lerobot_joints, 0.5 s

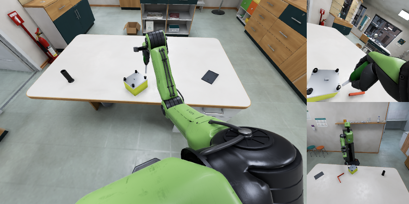R joints 43 6 96 -92 9, 671 -209 1031, 18 0 -98, 97 -18 18, 28, tips 16 24 124, 24 67 126, 6 67 125, -10 43 56. Torso joints 692. Base. Head -22 56. Camera 117 -27 1435, 52 -21 -83, -38 -93 0
{"j1.pos": 43.3, "j2.pos": 6.0, "j3.pos": 95.8, "j4.pos": -92.3, "j5.pos": 8.7, "grip.pos": 29, "thumb_x.pos": 15.7, "thumb_y.pos": 24.0, "thumb_z.pos": 124.2, "index_x.pos": 24.5, "index_y.pos": 67.3, "index_z.pos": 125.6, "middle_x.pos": 6.3, "middle_y.pos": 66.8, "middle_z.pos": 125.3, "ring_x.pos": -9.9, "ring_y.pos": 42.8, "ring_z.pos": 55.6, "t1.pos": 691.6, "forward.pos": 0.0, "left.pos": 0.0, "turn_left.pos": 0.0, "pan.pos": -22.1, "tilt.pos": 56.0}

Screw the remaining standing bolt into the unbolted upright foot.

{"j1.pos": 41.5, "j2.pos": 5.3, "j3.pos": 97.4, "j4.pos": -91.5, "j5.pos": 8.1, "grip.pos": 13, "thumb_x.pos": 19.0, "thumb_y.pos": 57.0, "thumb_z.pos": 112.2, "index_x.pos": 21.6, "index_y.pos": 50.3, "index_z.pos": 120.4, "middle_x.pos": 5.7, "middle_y.pos": 52.7, "middle_z.pos": 120.1, "ring_x.pos": -9.9, "ring_y.pos": 42.5, "ring_z.pos": 55.8, "t1.pos": 691.7, "forward.pos": 0.1, "left.pos": 0.0, "turn_left.pos": 0.0, "pan.pos": -22.0, "tilt.pos": 55.8}
